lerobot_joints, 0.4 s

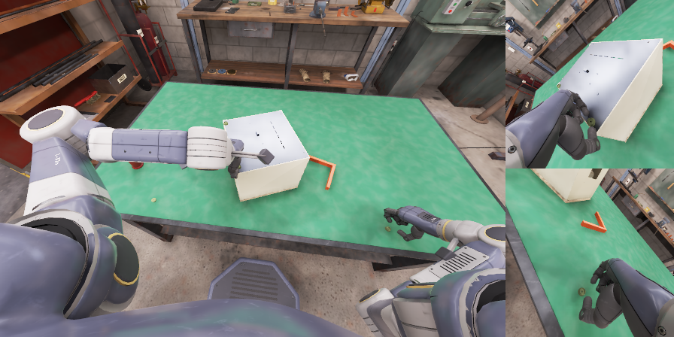R joints 81 21 -24 92 47 -104 -74, 338 -456 782, 0 0 -100, 87 50 0, 15, tips 17 26 106, 17 68 107, 6 44 74, -10 40 66, -21 39 60. L joints 38 88 -86 128 54 -93 87, 401 94 956, 0 0 -100, -100 1 0, 13, tips 17 -27 106, 17 -67 108, 6 -43 74, -10 -40 66, -21 -39 59. Torso joints 530. Base. Camera 105 8 1381, 57 7 -82, 13 -99 0
{"right_j1.pos": 80.9, "right_j2.pos": 21.2, "right_j3.pos": -23.8, "right_j4.pos": 91.6, "right_j5.pos": 47.3, "right_j6.pos": -103.7, "right_j7.pos": -73.6, "right_grip.pos": 16, "right_thumb_x.pos": 16.8, "right_thumb_y.pos": 25.7, "right_thumb_z.pos": 106.1, "right_index_x.pos": 17.1, "right_index_y.pos": 68.3, "right_index_z.pos": 107.3, "right_middle_x.pos": 6.5, "right_middle_y.pos": 43.6, "right_middle_z.pos": 74.1, "right_ring_x.pos": -10.2, "right_ring_y.pos": 39.8, "right_ring_z.pos": 66.5, "right_little_x.pos": -21.4, "right_little_y.pos": 38.6, "right_little_z.pos": 59.9, "left_j1.pos": 37.8, "left_j2.pos": 88.4, "left_j3.pos": -85.6, "left_j4.pos": 127.6, "left_j5.pos": 54.4, "left_j6.pos": -93.2, "left_j7.pos": 86.9, "left_grip.pos": 13, "left_thumb_x.pos": 17.5, "left_thumb_y.pos": -27.2, "left_thumb_z.pos": 106.5, "left_index_x.pos": 17.2, "left_index_y.pos": -66.6, "left_index_z.pos": 108.1, "left_middle_x.pos": 6.0, "left_middle_y.pos": -43.4, "left_middle_z.pos": 73.8, "left_ring_x.pos": -9.7, "left_ring_y.pos": -40.4, "left_ring_z.pos": 65.6, "left_little_x.pos": -21.5, "left_little_y.pos": -39.4, "left_little_z.pos": 59.0, "t1.pos": 530.1, "forward.pos": 0.0, "left.pos": 0.0, "turn_left.pos": 0.0}

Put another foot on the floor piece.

{"right_j1.pos": 80.9, "right_j2.pos": 21.2, "right_j3.pos": -23.8, "right_j4.pos": 91.6, "right_j5.pos": 47.3, "right_j6.pos": -103.7, "right_j7.pos": -73.7, "right_grip.pos": 16, "right_thumb_x.pos": 16.7, "right_thumb_y.pos": 25.8, "right_thumb_z.pos": 106.1, "right_index_x.pos": 16.8, "right_index_y.pos": 68.3, "right_index_z.pos": 107.2, "right_middle_x.pos": 6.5, "right_middle_y.pos": 43.6, "right_middle_z.pos": 74.2, "right_ring_x.pos": -10.2, "right_ring_y.pos": 39.8, "right_ring_z.pos": 66.4, "right_little_x.pos": -21.3, "right_little_y.pos": 38.6, "right_little_z.pos": 59.9, "left_j1.pos": 37.9, "left_j2.pos": 89.3, "left_j3.pos": -83.3, "left_j4.pos": 127.5, "left_j5.pos": 56.4, "left_j6.pos": -94.2, "left_j7.pos": 86.2, "left_grip.pos": 14, "left_thumb_x.pos": 17.6, "left_thumb_y.pos": -27.3, "left_thumb_z.pos": 106.4, "left_index_x.pos": 17.1, "left_index_y.pos": -67.2, "left_index_z.pos": 108.3, "left_middle_x.pos": 5.7, "left_middle_y.pos": -43.4, "left_middle_z.pos": 74.1, "left_ring_x.pos": -9.7, "left_ring_y.pos": -40.3, "left_ring_z.pos": 66.2, "left_little_x.pos": -21.4, "left_little_y.pos": -39.4, "left_little_z.pos": 59.1, "t1.pos": 530.1, "forward.pos": 0.0, "left.pos": 0.0, "turn_left.pos": 0.0}
